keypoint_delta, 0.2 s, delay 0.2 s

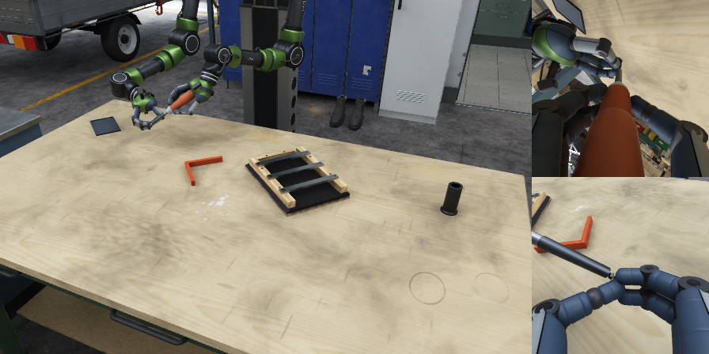R -420 673 1419, 30 45 -84, -95 3 -32, 0, tips 0 -5 128, 12 4 130, -12 4 130. L -320 598 1422, -83 55 -7, 45 59 -67, 19, tips 0 16 144, 12 -22 146, -12 -18 146. Base. Camera 764, 0 53 85, 100 0 0

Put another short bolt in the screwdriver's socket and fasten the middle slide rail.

Rt500503498i500497498m500498499 L495503499494492510507510491t500480491i500518494m500515494 B500500500
